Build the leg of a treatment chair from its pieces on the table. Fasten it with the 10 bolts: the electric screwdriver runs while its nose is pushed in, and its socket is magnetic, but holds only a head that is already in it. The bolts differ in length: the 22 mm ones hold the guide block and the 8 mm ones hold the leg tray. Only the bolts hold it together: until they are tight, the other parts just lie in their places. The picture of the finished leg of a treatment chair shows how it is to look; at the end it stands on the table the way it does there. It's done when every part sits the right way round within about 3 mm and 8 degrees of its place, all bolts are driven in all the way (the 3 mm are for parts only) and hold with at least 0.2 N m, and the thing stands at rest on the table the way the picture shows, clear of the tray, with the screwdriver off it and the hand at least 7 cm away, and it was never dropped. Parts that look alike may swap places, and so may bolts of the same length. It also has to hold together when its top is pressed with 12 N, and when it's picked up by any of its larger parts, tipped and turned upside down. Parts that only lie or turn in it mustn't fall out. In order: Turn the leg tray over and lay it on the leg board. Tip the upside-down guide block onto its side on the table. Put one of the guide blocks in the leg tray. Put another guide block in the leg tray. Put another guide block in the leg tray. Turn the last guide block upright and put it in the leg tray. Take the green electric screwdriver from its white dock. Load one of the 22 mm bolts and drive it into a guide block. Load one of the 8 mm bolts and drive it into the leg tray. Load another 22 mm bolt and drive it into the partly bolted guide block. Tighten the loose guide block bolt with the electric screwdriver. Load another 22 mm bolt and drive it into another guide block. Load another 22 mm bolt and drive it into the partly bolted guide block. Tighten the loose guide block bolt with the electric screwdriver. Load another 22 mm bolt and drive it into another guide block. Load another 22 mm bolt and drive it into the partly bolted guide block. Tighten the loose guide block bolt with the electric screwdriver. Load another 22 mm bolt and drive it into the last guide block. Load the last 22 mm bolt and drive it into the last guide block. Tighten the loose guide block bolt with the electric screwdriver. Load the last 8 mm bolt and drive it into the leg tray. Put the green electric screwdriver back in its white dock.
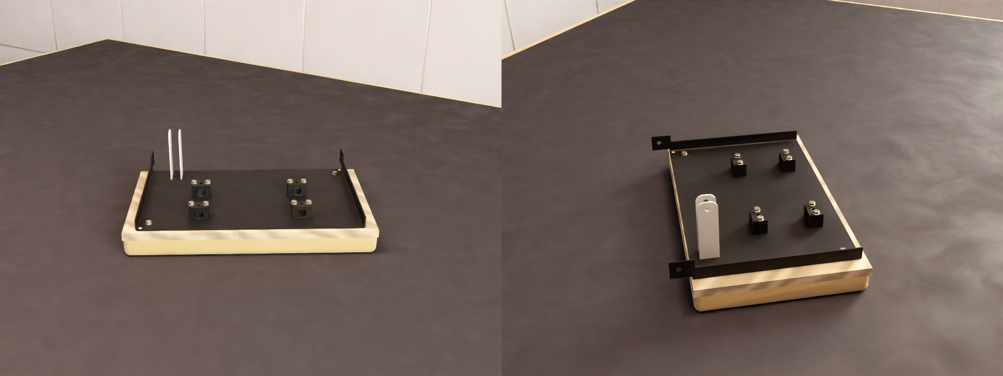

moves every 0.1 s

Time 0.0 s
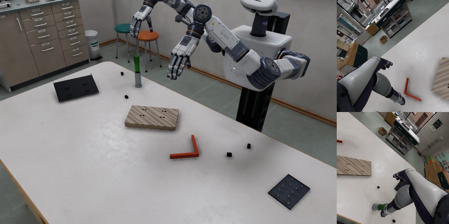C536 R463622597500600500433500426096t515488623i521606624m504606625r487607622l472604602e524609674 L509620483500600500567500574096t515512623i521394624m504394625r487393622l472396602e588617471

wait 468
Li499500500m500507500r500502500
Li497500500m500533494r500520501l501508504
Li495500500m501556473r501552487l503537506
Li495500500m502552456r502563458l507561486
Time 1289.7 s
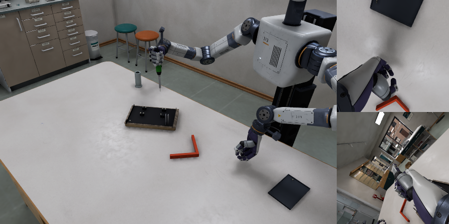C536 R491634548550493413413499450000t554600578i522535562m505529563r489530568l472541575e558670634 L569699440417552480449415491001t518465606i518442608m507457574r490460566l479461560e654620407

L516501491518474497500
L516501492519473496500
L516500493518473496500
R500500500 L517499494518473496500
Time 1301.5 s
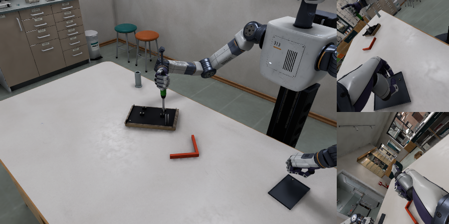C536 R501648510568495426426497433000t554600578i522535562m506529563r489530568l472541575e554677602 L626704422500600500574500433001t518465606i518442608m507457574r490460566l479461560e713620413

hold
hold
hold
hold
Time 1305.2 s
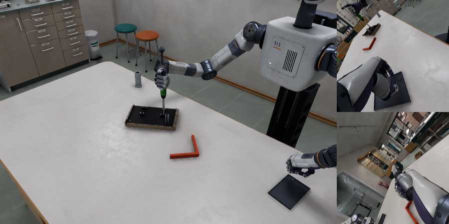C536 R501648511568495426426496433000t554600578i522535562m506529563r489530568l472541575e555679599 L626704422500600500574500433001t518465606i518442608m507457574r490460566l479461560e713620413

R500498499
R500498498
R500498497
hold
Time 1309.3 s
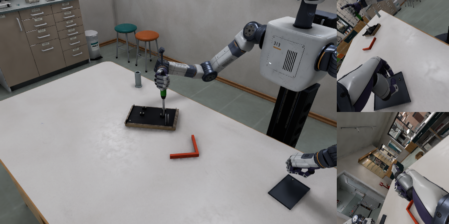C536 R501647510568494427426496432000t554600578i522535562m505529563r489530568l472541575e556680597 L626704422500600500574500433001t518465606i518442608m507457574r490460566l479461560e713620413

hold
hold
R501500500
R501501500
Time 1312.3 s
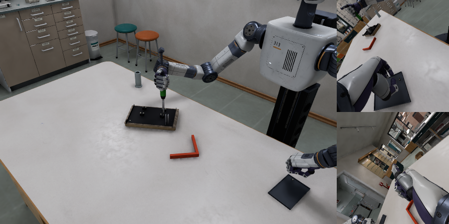C536 R501647509568494427426496433000t554600578i522535562m506529563r489530568l472541575e556680595 L626704422500600500574500433001t518465606i518442608m507457574r490460566l479461560e713620413

R500499499
hold
hold
hold
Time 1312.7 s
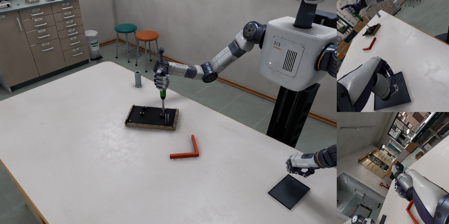C536 R501647509568494427426496433000t554600578i522535562m505529563r489530568l472541575e556680595 L626704422500600500574500433001t518465606i518442608m507457574r490460566l479461560e713620413

hold
R501500500
hold
R501501501
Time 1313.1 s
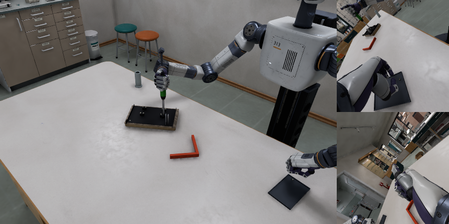C536 R501648509568494427426496433000t554600578i522535562m505529563r489530568l472541575e556681595 L626704422500600500574500433001t518465606i518442608m507457574r490460566l479461560e713620413

hold
R500501501
hold
R500501500
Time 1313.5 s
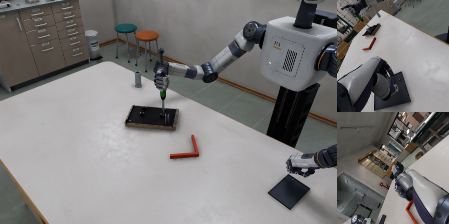C536 R501648509568494427426496433000t554600578i522535562m505529563r489530568l472541575e556681595 L626704422500600500574500433001t518465606i518442608m507457574r490460566l479461560e713620413

hold
hold
hold
hold
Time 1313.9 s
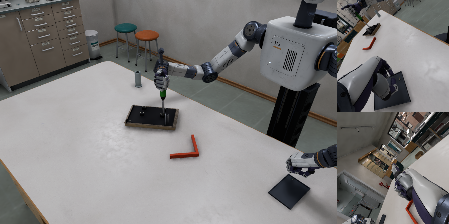C536 R501648509568494427426496433000t554600578i522535562m505529563r489530568l472541575e556681595 L626704422500600500574500433001t518465606i518442608m507457574r490460566l479461560e713620413

hold
R500499500501500501500e501502496
hold
hold
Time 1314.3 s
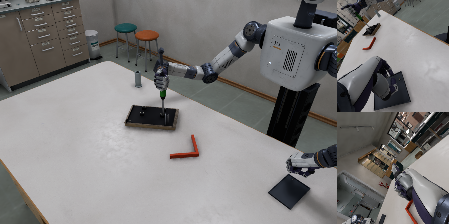C536 R501648509567494426426496433000t554600578i522535562m505529563r489530568l472541575e557681594 L626705422500600500574500433001t518465606i518442608m507457574r490460566l479461560e713620413

hold
hold
hold
hold
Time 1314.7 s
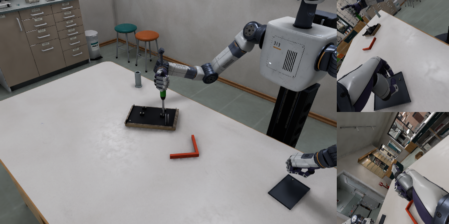C536 R501648509568494426426496433000t554600578i522535562m505529562r489530568l472541575e557681593 L626704422500600500574500433001t518465606i518442608m507457574r490460566l479461560e713620413

hold
hold
hold
hold
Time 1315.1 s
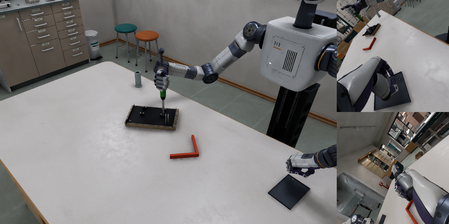C536 R501648509568494427426496433000t554600578i522535562m505529563r489530568l472541575e557681593 L626704422500600500574500433001t518465606i518442608m507457574r490460566l479461560e713620413

hold
R501501501
R501503502
R501504503
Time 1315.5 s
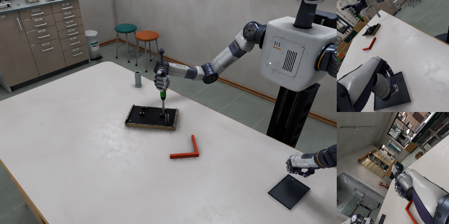C536 R501649509568494427426496433000t554600578i522535562m505529562r489530568l472541575e557682594 L626704422500600500574500433001t518465606i518442608m507457574r490460566l479461560e713620413

R501503503
R501503502
R501503502
hold
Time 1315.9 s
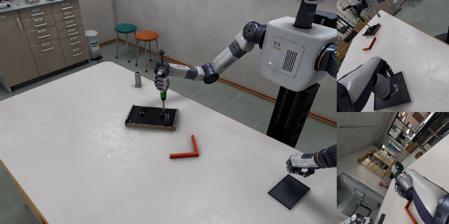C536 R501651510568494427426496433000t554600578i522535562m505529563r489530568l472541575e558682594 L626704422500600500574500433001t518465606i518442608m507457574r490460566l479461560e713620413

hold
hold
hold
hold
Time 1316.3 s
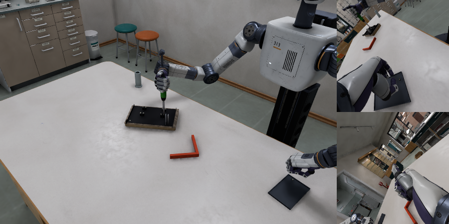C536 R501651511568494427426496433000t554600578i522535562m505529563r489530568l472541575e558682594 L626704422500600500574500433001t518465606i518442608m507457574r490460566l479461560e713620413

hold
hold
hold
hold
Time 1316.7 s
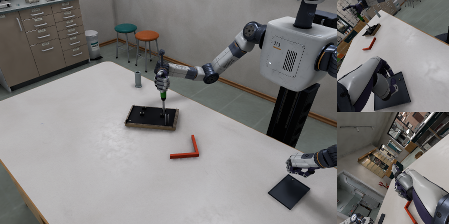C536 R501651511568494427426496433000t554600578i522535562m505529563r489530568l472541575e558682594 L626704422500600500574500433001t518465606i518442608m507457574r490460566l479461560e713620413

hold
hold
hold
hold
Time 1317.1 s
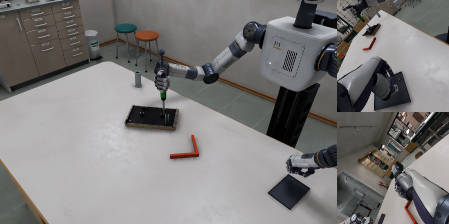C536 R501651511568494427426496433000t554600578i522535562m505529562r489530568l472541575e558682594 L626704422500600500574500433001t518465606i518442608m507457574r490460566l479461560e713620413

hold
hold
hold
hold
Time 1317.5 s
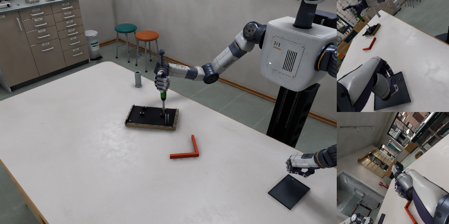C536 R501651511568494427426496433000t554600578i522535562m505529563r489530568l472541575e558682594 L626704422500600500574500433001t518465606i518442608m507457574r490460566l479461560e713620413

hold
hold
hold
hold
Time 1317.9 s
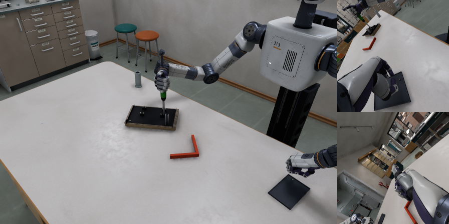C536 R501651511568494427426496433000t554600578i522535562m505529563r489530568l472541575e558682594 L626704422500600500574500433001t518465606i518442608m507457574r490460566l479461560e713620413

hold
hold
hold
hold
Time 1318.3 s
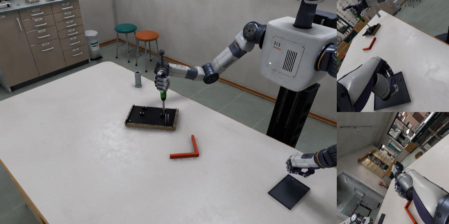C536 R501651511568494427426496433000t554600578i522535562m505529563r489530568l472541575e558682594 L626704422500600500574500433001t518465606i518442608m507457574r490460566l479461560e713620413

hold
hold
hold
hold
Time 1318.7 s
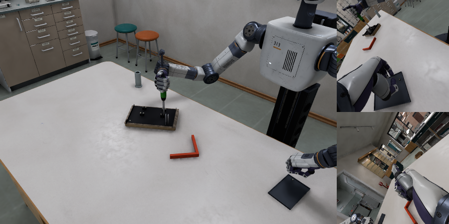C536 R501651511568494427426496433000t554600578i522535562m505529563r489530568l472541575e558682594 L626704422500600500574500433001t518465606i518442608m507457574r490460566l479461560e713620413

hold
hold
R501500500
hold
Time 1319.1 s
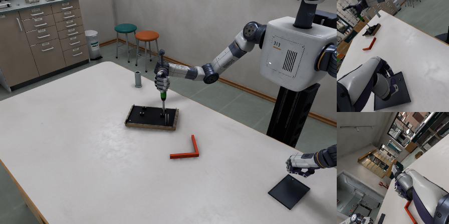C536 R501651511568494427426496433000t554600578i522535562m505529563r489530568l472541575e558682594 L626704422500600500574500433001t518465606i518442608m507457574r490460566l479461560e713620413

R501500501
hold
R500500502
R499500501
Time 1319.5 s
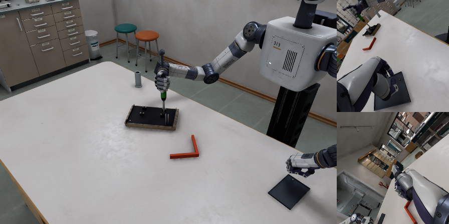C536 R502651511568494427426496432000t554600578i522535562m505529563r489530568l472541575e558682595 L626704422500600500574500433001t518465606i518442608m507457574r490460566l479461560e713620413

R498500500
hold
R500500498
R501500498
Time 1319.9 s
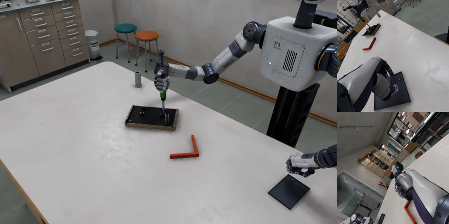C536 R501651511568494427426496433000t554600578i522535562m505529562r489530568l472541575e558682594 L626704422500600500574500433001t518465606i518442608m507457574r490460566l479461560e713620413

R502500499
hold
R501500501
hold
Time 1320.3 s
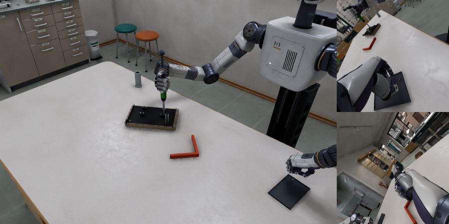C536 R501651511568494427426496433000t554600578i522535562m505529562r489530568l472541575e558682594 L626704422500600500574500433001t518465606i518442608m507457574r490460566l479461560e713620413

R500500501
hold
hold
hold
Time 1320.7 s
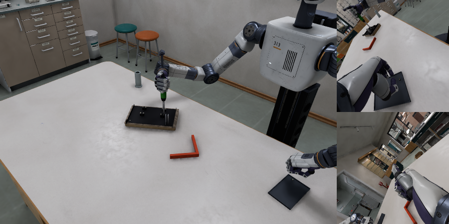C536 R501651511568494427426496433000t554600578i522535562m505529562r489530568l472541575e558682594 L626704422500600500574500433001t518465606i518442608m507457574r490460566l479461560e713620413

hold
hold
Re503504491
hold
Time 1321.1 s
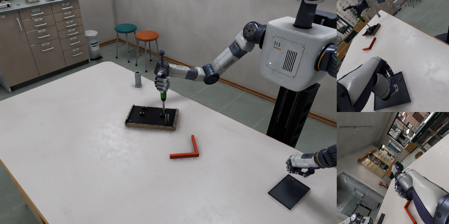C536 R501651511568494426426496433000t554600578i522535562m505529562r489530568l472541575e558683593 L626704422500600500574500433001t518465606i518442608m507457574r490460566l479461560e713620413

hold
hold
hold
hold
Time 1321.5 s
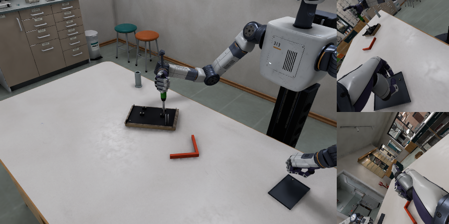C536 R501651511568494427426496433000t554600578i522535562m505529562r489530568l472541575e559683592 L626704422500600500574500433001t518465606i518442608m507457574r490460566l479461560e713620413

hold
hold
hold
hold
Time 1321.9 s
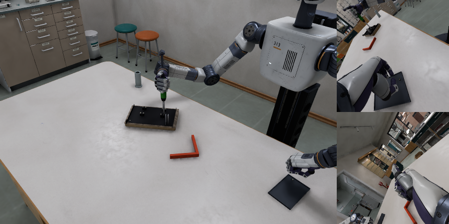C536 R501651511568494427426496433000t554600578i522535562m505529562r489530568l472541575e559683592 L626704422500600500574500433001t518465606i518442608m507457574r490460566l479461560e713620413

R500501500500500500500
R500502500
R500504500500500499500
R500506500
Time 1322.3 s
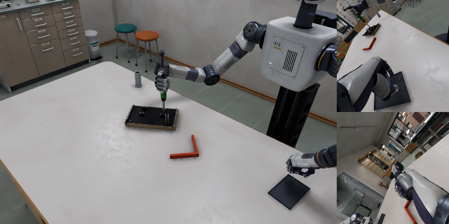C536 R501652511568494427426496433000t554600578i522535562m506529562r489530568l472541575e559683592 L626704422500600500574500433001t518465606i518442608m507457574r490460566l479461560e713620413

R500507500499500499500
R499508500
hold
R499506499
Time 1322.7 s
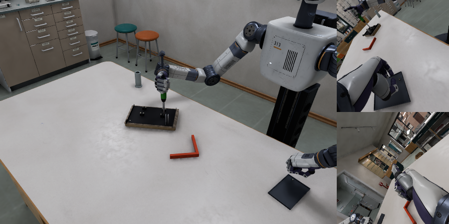C536 R501652511568494426426495433000t554600578i522535562m506529562r489530568l472541575e559684591 L626704422500600500574500433001t518465606i518442608m507457574r490460566l479461560e713620413

hold
R500506499
hold
hold
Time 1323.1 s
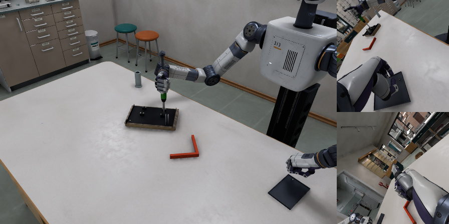C536 R502653511568494426426495433000t554600578i522535562m506529562r489530568l472541575e559684591 L626704422500600500574500433001t518465606i518442608m507457574r490460566l479461560e713620413

R499505500
hold
hold
R498505500 L499500500
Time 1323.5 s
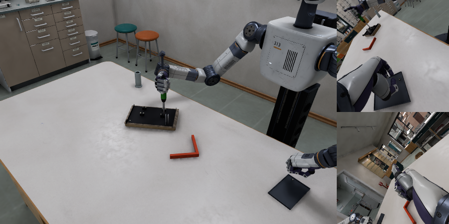C536 R502653511568494427426495433000t554600578i522535562m506529562r489530568l472541575e559684592 L626704422500600500574500433001t518465606i518442608m507457574r490460566l479461560e713620413

hold
R499505499
hold
hold
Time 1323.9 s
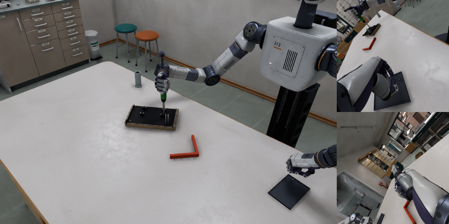C536 R502653511568494426426495433000t554600578i522535562m506529562r489530568l472541575e559684591 L626704422500600500574500433001t518465606i518442608m507457574r490460566l479461560e713620413

R500504500
hold
hold
hold
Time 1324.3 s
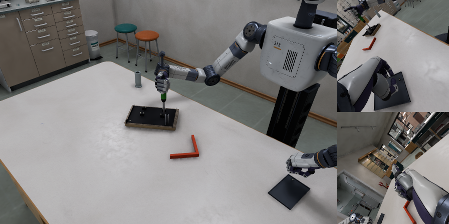C536 R502653511568494427426495433000t554600578i522535562m506529562r489530568l472541575e559684592 L626704422500600500574500433001t518465606i518442608m507457574r490460566l479461560e713620413

hold
hold
hold
hold
